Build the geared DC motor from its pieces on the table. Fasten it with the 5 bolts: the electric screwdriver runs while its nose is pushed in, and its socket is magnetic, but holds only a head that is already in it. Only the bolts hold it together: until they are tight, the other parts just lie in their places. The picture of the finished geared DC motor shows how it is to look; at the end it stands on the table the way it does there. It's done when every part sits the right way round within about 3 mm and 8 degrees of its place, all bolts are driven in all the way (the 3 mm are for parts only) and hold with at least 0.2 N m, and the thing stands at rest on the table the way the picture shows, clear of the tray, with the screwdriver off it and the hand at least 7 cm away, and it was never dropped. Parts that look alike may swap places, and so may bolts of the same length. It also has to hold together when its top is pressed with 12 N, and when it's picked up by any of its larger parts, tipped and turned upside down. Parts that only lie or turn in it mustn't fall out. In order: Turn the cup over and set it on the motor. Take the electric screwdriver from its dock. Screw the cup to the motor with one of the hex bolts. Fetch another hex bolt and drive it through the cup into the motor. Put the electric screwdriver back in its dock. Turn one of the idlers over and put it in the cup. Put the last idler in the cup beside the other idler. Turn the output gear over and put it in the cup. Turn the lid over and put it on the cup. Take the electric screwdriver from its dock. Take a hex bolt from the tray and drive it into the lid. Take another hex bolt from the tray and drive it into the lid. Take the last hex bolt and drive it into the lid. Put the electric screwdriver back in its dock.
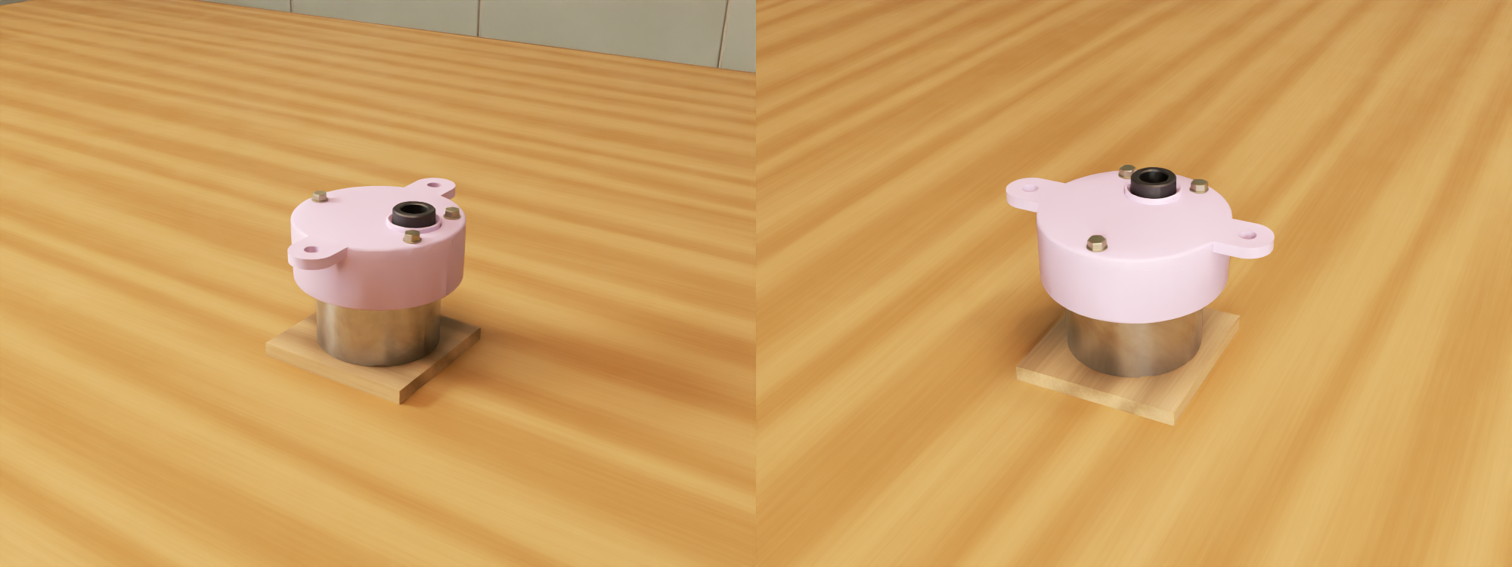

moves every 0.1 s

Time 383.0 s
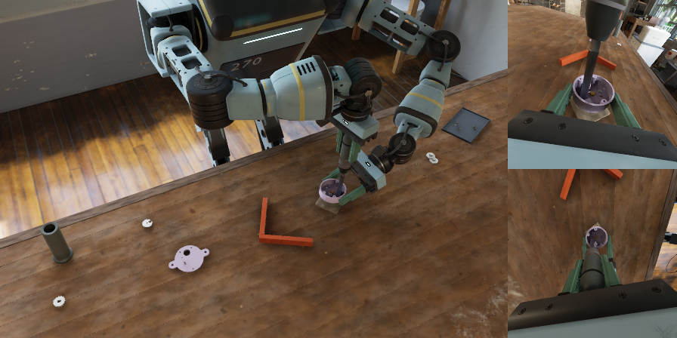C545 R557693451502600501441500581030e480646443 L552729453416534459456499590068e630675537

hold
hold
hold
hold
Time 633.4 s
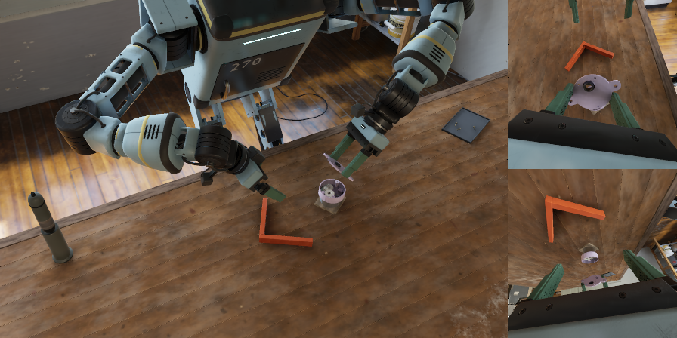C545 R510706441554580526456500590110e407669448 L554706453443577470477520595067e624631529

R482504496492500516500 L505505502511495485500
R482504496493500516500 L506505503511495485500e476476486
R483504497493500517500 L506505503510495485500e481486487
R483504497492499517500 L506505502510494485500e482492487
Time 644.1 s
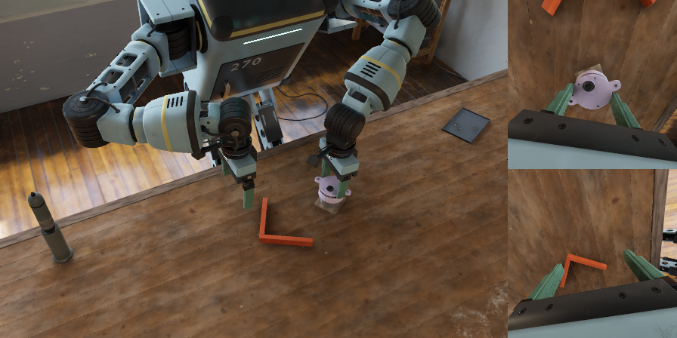C545 R492709437500600500456500590110e415659442 L553724453501600501461499592067e594628504

L500505500
L500505500500499499500
L500503500
hold
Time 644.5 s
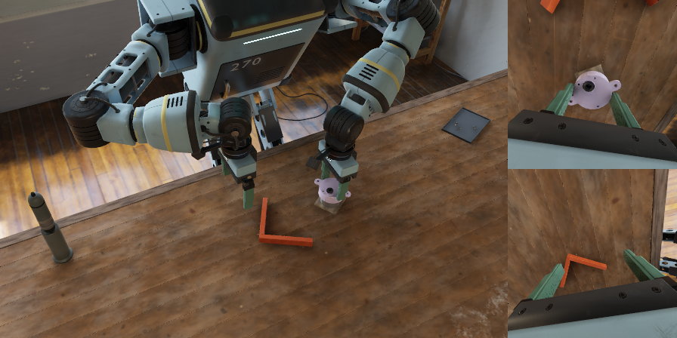C545 R492709437500600500456500590110e415659442 L553725453501600501460500592067e593629503

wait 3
L500501500501500500514
L500501500501500500512
hold
hold
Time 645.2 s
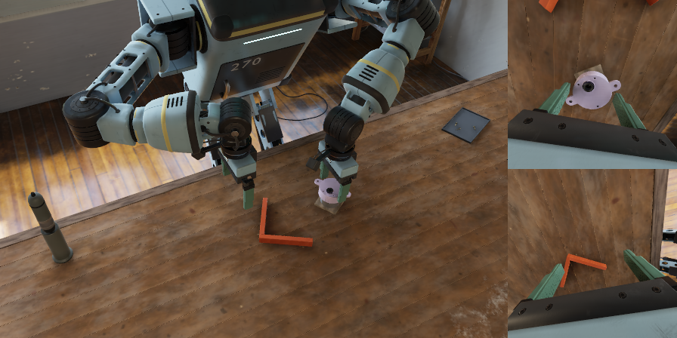C545 R492709437500600500456500590110e414659442 L553726453501600502460499592079e593629503

L500498500
L500494500
L500490500
L500489500
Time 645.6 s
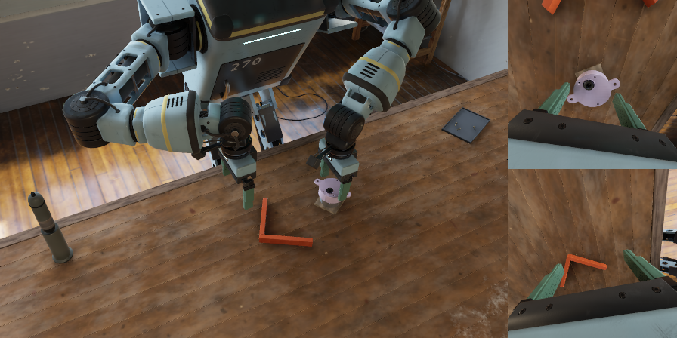C545 R492709437500600500456500590110e415659442 L553723453501600502460499592079e593628504

L500490500
L500494500
hold
hold
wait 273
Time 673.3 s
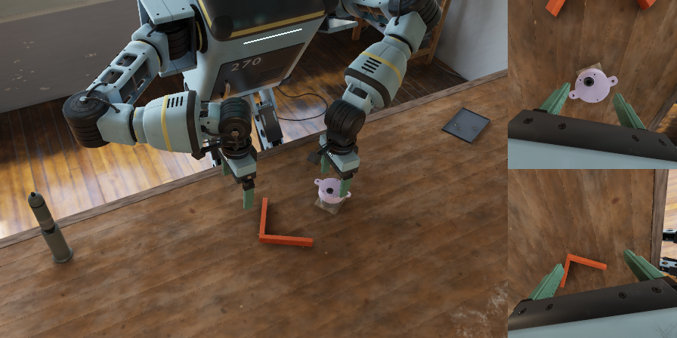C545 R492709437500600500456500590110e415659442 L553721453501600502460499592079e594627504

R500497500 L501498500
R499489500 L504491502500497500500
R494481499500500501495 L508488505500493500500
R482476496499499501500 L515491510499487500500e515492511
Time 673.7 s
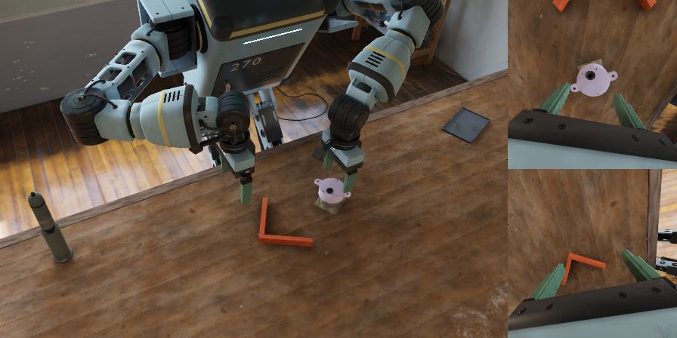C545 R490703436499600499456500590105e414657443 L555717455501600502453499588079e595624506

R470475493498498501490 L520496513499483500500e522497513
R460479491498498501500 L521498514500481500500
R455484489498498501490 L521499515500481500500e520498515
R452487488498498502500e464495524 L521499515500481500500e523503516
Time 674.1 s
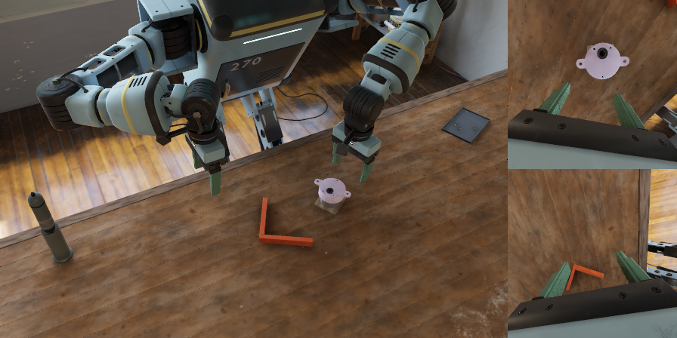C545 R472695432498600496453503588085e400653450 L565716461501600501430500571079e604623512

R453486488498498502491 L522498514500482500500e524505517
R454485489497498502500 L522498514500482500500e523506517
R453487489497498502493 L521499515500481500500e523507517
R453486489497498502500 L520498514500481499500
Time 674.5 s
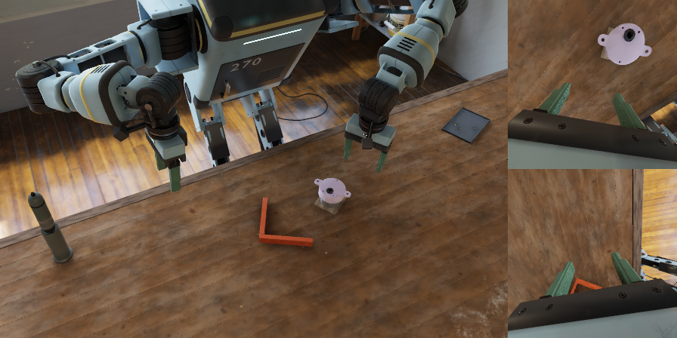C545 R451688427496600492450505586069e386651461 L574715467501600501413500549079e615625520

R454487489498498502495 L520499513500482499500e516501517
R454487488498498502500 L520500514500482500500e520508519
R453485488497498501497 L521499514500481500500
R454485488497498501500 L522499514500481500500e518506520
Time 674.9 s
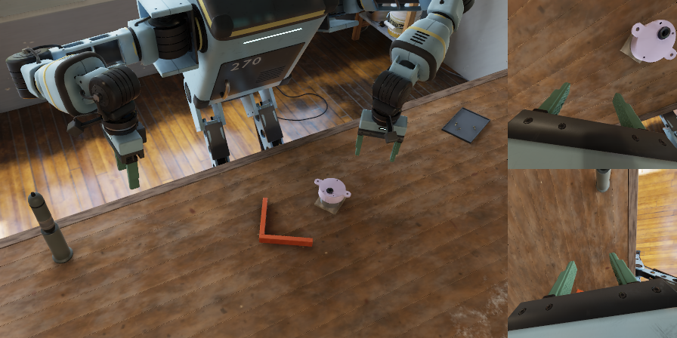C545 R431682421495599488447508585061e377651473 L583715473501600501403501522079e623627529

R453488488498498502500 L521501515500482500500e519511522
R453487488497498502500 L522500514500482500500
R453487489497498502500 L522501514500481500500
R453485488497498502500 L521500514500481499500e513505521
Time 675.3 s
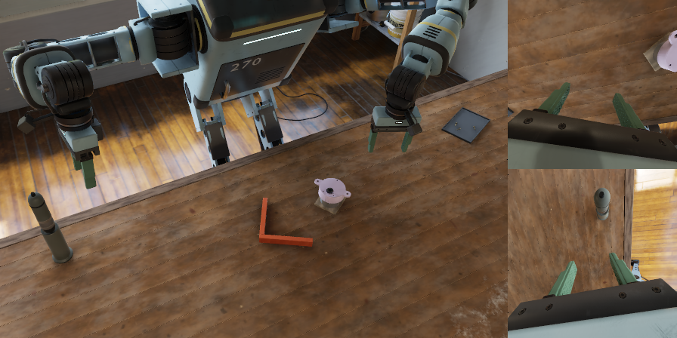C545 R410676416493599484444510582061e372651481 L592715480500600500400500494079e630630538

R452486488498498503503 L521501515500482499503e515511522
R453487488497498502500e496501509 L521501514500482500500
R458493489497498502496 L522502513500481500490
R465506492498498502500 L521502514500481500500
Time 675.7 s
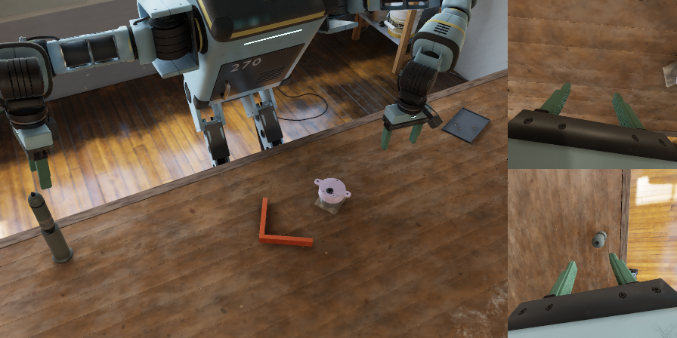C545 R391672411492598480441511580060e370652486 L602716486501600500406501466072e636634548

R476514493 L521499513500482500489e510508523
R488520496e497501508 L521503515500482500500
R497516497 L522503514500481500492
R500509499 L521503515501481500500e505504521
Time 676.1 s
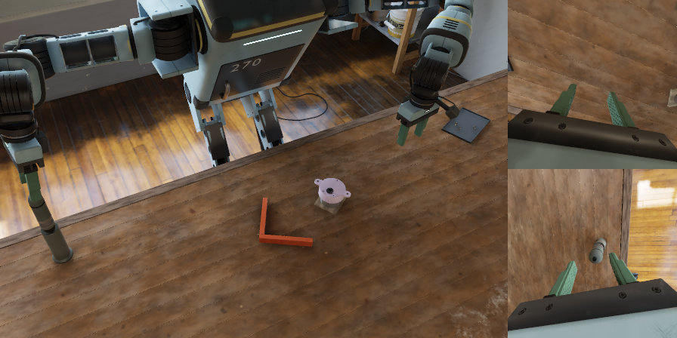C545 R386679409491598480440511580060e368652489 L611717492500600500419500441058e639639559

L521500513500482499490
L520503514500482499500
L521504514500481500489e505513523
L522504514500481500500
